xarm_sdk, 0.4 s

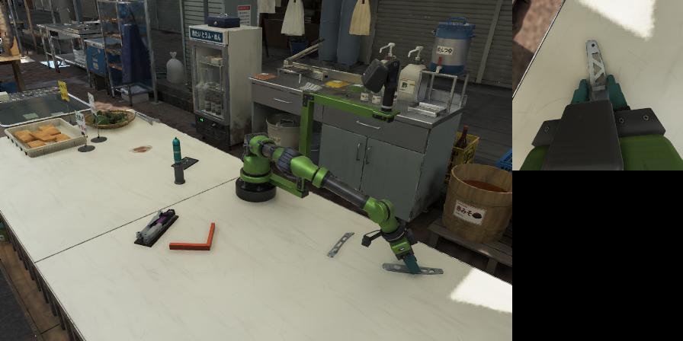R -17 669 21, -36 43 -83, 77 64 0, 36. Camera 954 982 785, -62 -64 -45, -72 69 1
arm.set_servo_cartesian([-17.4, 668.8, 21.2, 179.9, -34.1, 130.0])
arm.set_gripper_position(329)

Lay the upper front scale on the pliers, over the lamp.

arm.set_servo_cartesian([-17.3, 668.9, 21.8, 179.9, -34.1, 130.1])
arm.set_gripper_position(238)
